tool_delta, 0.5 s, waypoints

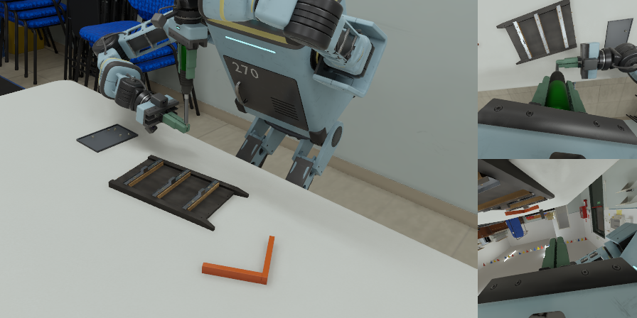R -97 583 1156, 78 14 -61, 61 0 79, 2. L -93 426 1149, 0 100 0, -53 0 85, 31. Base. Camera 1461, 4 50 87, 100 -8 0

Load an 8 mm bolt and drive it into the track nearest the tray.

R499500500500500500498 L500500510500500499469 B500500500
